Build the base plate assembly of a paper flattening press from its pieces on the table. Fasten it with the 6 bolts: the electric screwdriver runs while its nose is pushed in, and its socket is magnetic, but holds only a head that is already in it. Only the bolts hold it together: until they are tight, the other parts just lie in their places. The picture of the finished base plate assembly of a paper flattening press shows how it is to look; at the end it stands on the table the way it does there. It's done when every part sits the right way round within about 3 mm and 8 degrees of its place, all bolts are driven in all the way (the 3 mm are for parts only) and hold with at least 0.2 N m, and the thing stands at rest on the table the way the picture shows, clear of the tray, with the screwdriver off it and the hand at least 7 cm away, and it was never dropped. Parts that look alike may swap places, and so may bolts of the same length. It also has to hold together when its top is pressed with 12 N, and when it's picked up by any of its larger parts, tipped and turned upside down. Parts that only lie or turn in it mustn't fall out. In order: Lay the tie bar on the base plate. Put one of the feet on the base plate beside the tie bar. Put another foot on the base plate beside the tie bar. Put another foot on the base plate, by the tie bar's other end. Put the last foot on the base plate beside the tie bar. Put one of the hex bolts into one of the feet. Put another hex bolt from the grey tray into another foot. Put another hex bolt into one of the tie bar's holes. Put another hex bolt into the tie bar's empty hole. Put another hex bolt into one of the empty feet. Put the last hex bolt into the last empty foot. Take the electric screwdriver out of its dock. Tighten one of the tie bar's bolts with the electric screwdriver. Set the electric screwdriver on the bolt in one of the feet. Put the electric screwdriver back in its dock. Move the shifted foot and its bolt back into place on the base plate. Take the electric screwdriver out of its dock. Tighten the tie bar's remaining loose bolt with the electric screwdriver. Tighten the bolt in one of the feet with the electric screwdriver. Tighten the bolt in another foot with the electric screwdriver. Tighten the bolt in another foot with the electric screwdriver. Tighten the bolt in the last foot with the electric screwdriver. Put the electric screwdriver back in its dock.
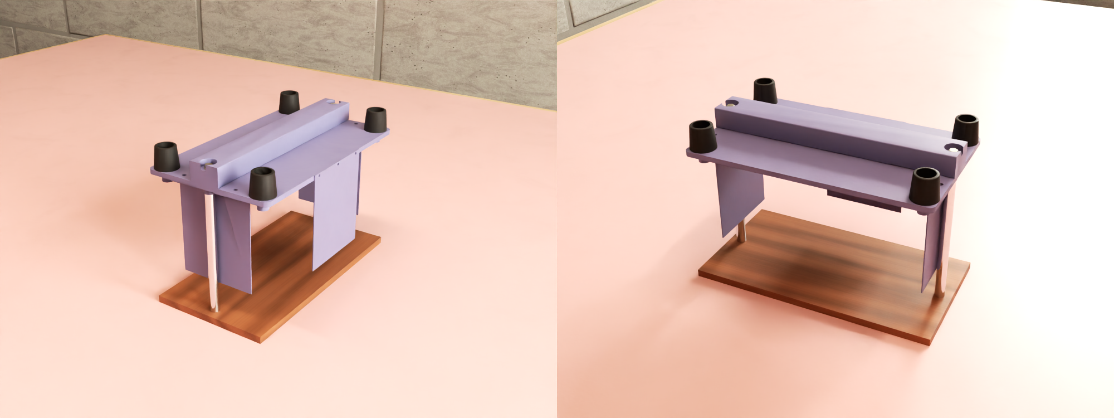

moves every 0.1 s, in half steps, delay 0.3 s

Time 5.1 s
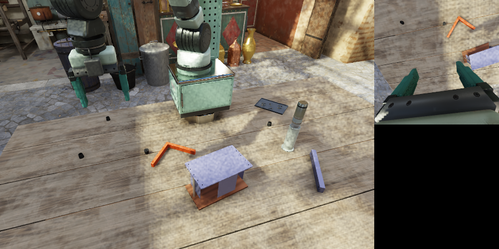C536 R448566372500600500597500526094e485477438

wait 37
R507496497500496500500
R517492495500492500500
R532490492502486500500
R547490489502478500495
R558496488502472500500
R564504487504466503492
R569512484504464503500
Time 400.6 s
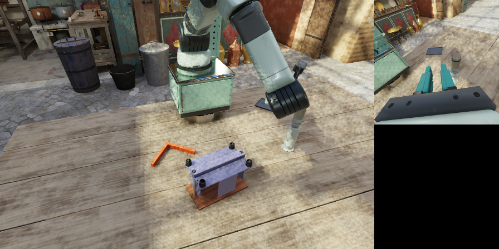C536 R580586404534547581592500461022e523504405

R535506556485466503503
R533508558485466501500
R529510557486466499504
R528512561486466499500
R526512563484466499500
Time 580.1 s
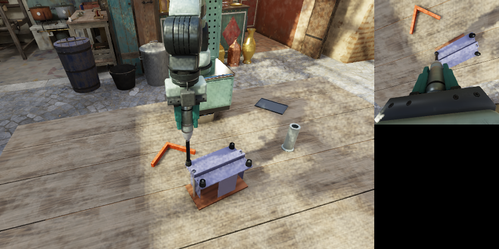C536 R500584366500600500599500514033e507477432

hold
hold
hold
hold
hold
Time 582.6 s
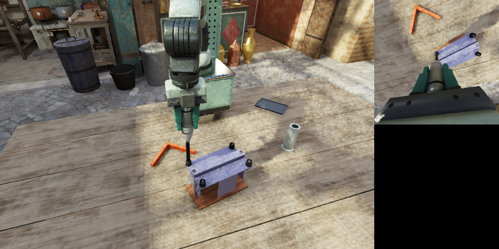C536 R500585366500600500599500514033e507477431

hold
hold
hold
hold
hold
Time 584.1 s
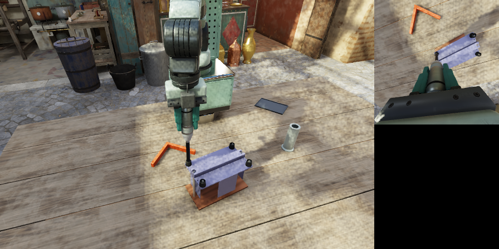C536 R500586366500600500599500514033e507477431

hold
hold
hold
hold
hold
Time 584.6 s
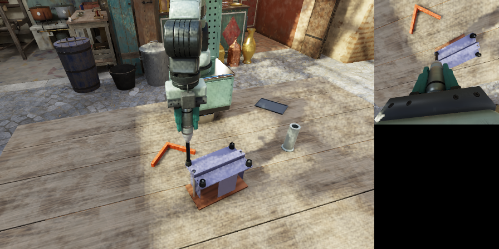C536 R500586366500600500599500514033e507477431

R500510502
hold
hold
hold
R500508502
hold
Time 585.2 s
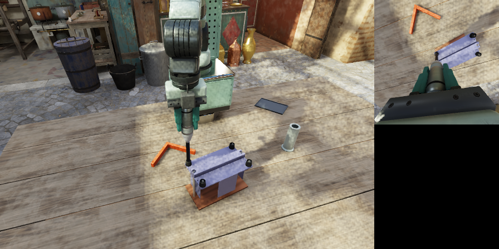C536 R500586366500600500599500514033e507477431

R500510502
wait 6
R500508502
hold
hold
hold
hold
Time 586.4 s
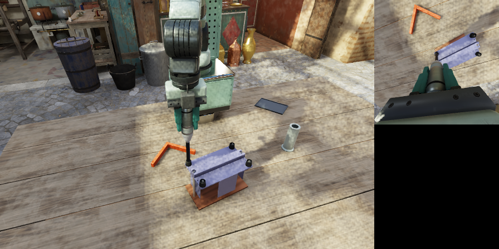C536 R500586366500600500599500514033e507477431

hold
hold
hold
hold
hold
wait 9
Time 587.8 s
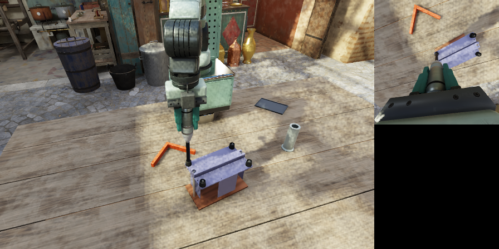C536 R500586366500600500599500514033e507477431

hold
hold
hold
hold
hold
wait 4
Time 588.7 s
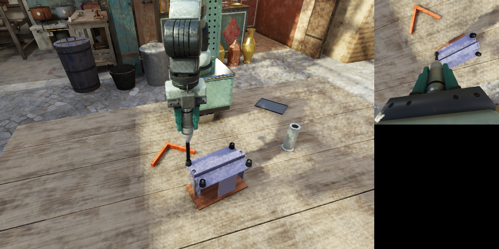C536 R500586366500600500599500514033e507477431

hold
hold
hold
hold
hold
hold
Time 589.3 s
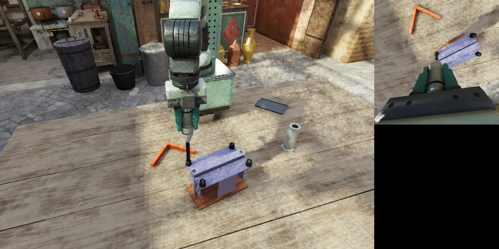C536 R500586366500600500599500514033e507477431

hold
hold
hold
hold
hold
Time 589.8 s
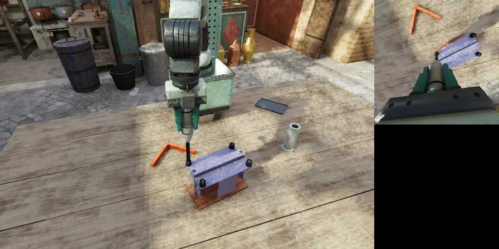C536 R500586366500600500599500514033e507477431

hold
R500504502
R500496502
R500486502
R500478498
R501470496
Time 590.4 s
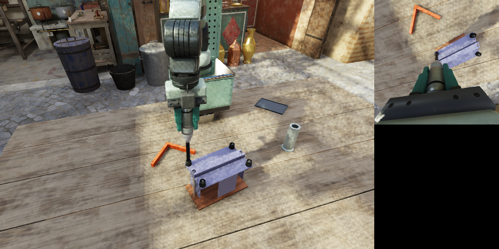C536 R500586366500600500599500514033e507477431

R505472485
R512478470
R520488455
R526496444
R529504441
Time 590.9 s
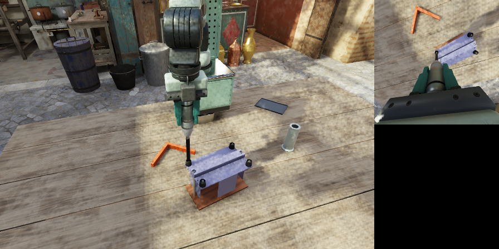C536 R501580365500600500599500513033e508476433

R531508441
R524510454
R516510471
R509506486
R505502495
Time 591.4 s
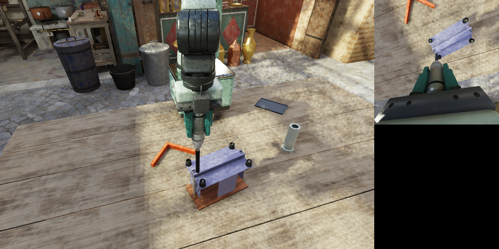C536 R507579350500600501599500513033e511483423

hold
hold
hold
hold
hold
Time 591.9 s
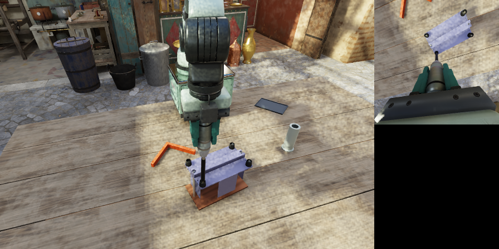C536 R510581346500600500599500513033e512486419

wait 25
R500500500
R498502502
R498504502
R500504500
hold
R500502500
hold
R500498500
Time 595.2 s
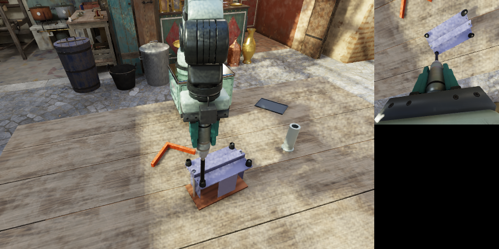C536 R510582346500600500599500513033e512486419

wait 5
R500500500
R500504500
R500510500
R500510502
R500508502
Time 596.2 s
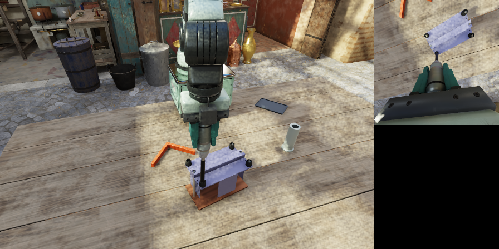C536 R510583346500600500599500513033e512486419

hold
R502508500
R502510500
R500510502
hold
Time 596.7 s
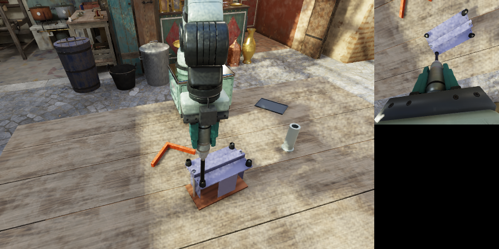C536 R510583347500600500599500513033e512486419

hold
hold
R500508502
R500510502
hold
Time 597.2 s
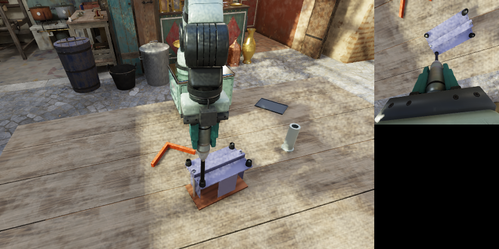C536 R510584347500600500599500513033e512487419

hold
hold
R502510500
hold
hold
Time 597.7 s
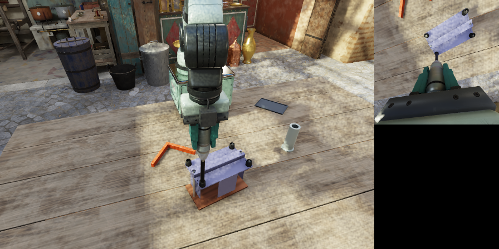C536 R510584347500600500599500514033e512487418

R500508502
hold
R500510502
hold
hold
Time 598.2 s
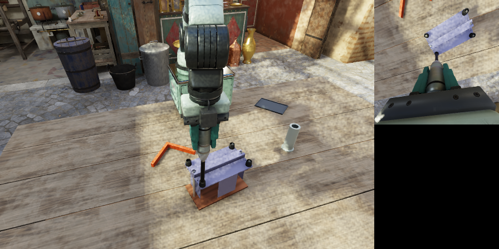C536 R510584346500600500599500514033e512487418

hold
hold
hold
hold
R500510502
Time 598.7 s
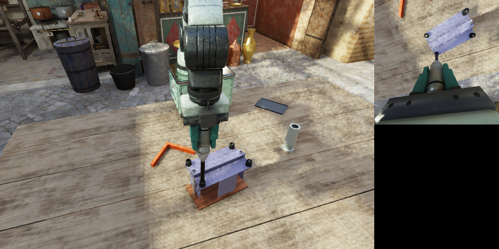C536 R510585347500600500599500514033e512487418

hold
hold
hold
hold
hold
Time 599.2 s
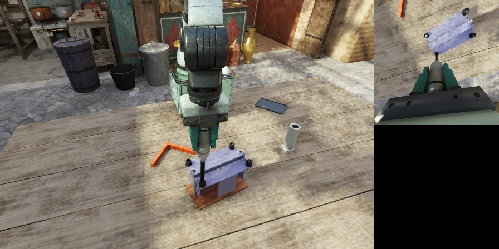C536 R510585347500600500599500514033e512487418

hold
hold
hold
hold
R502510500
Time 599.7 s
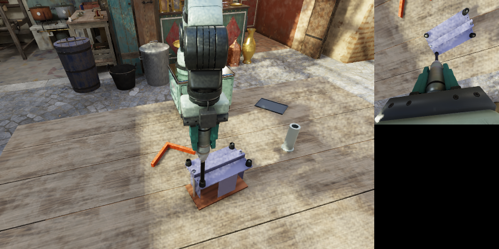C536 R510585347500600500599500514033e512487418

hold
hold
R500508502
hold
R500510502
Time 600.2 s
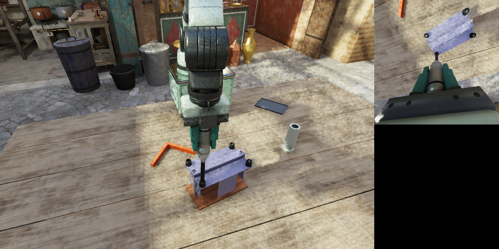C536 R510585346500600500599500514033e512487418

hold
hold
hold
hold
hold
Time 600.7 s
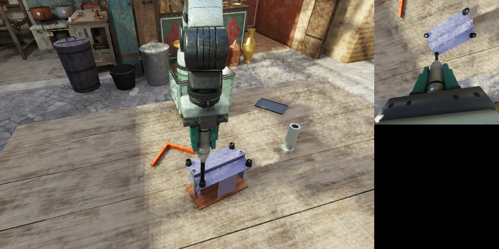C536 R510585347500600500599500514033e512487418

hold
R502510502
hold
hold
hold
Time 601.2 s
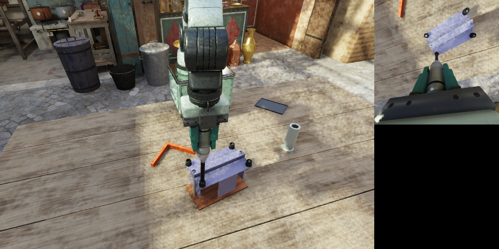C536 R510585347500600500599500514033e512487418

hold
R500510502
hold
hold
hold
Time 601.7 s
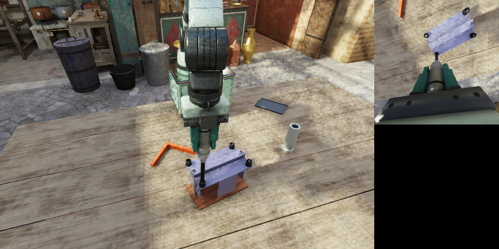C536 R510586347500600500599500514033e512487418

hold
hold
hold
R500510502
hold
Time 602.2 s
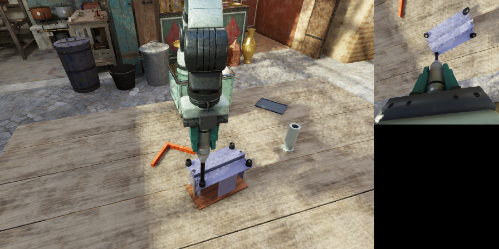C536 R510586347500600500599500514033e512487418

hold
hold
hold
hold
hold
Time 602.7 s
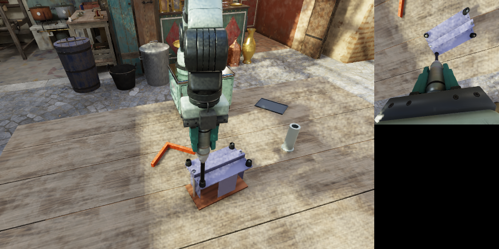C536 R510586347500600500599500514033e512487418

hold
hold
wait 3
Re493504496
hold
hold
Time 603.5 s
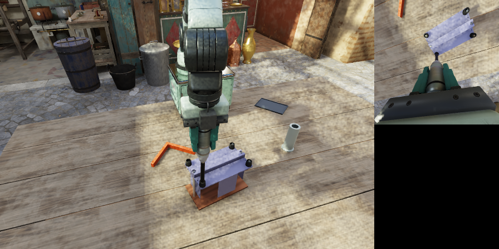C536 R510586347500600500599500514033e512487418

hold
hold
hold
hold
hold
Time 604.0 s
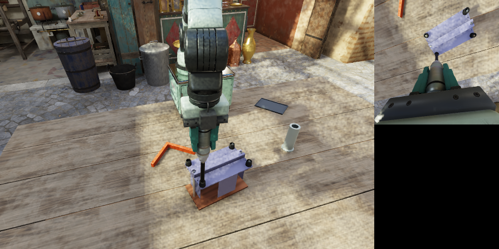C536 R510586346500600500599500513033e511487418

hold
hold
hold
hold
hold
hold
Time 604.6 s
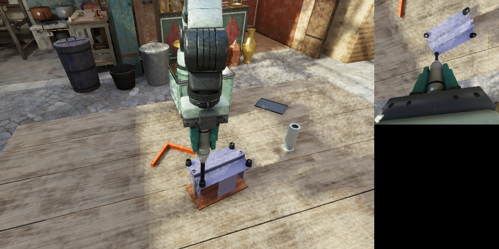C536 R510586346500600500599500513033e511487418

hold
hold
hold
hold
hold
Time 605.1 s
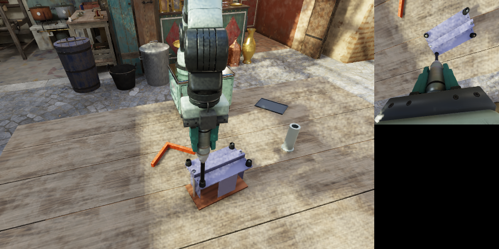C536 R510586346500600500599500513033e511487418

hold
hold
hold
hold
hold
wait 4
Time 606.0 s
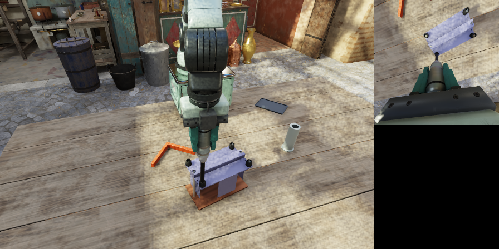C536 R510586346500600500599500513033e511487418

hold
hold
hold
hold
hold
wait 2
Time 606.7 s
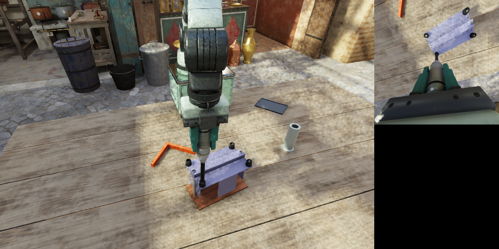C536 R510586346500600500599500513033e511487418

R502508502
R500504500
R500496500
R500486500
R502478500
R505468503
